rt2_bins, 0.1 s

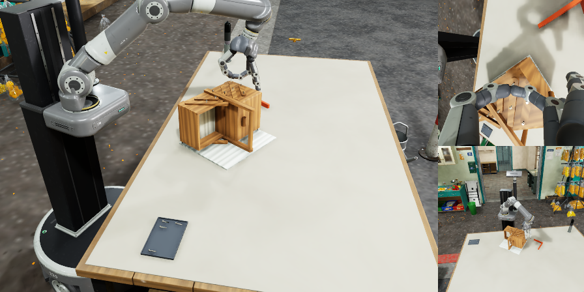R 499 395 210, -30 -22 -93, 76 54 -37, 0, tips 0 -12 158, 30 113 166, 0 8 160, -30 113 166. Base. Camera 1168 -934 855, -40 73 -55, 88 48 0

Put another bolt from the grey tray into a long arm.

0 128 128 127 128 128 128 255 128 128 128 128 128 128 128 128 128 128 128 128 128 128 128
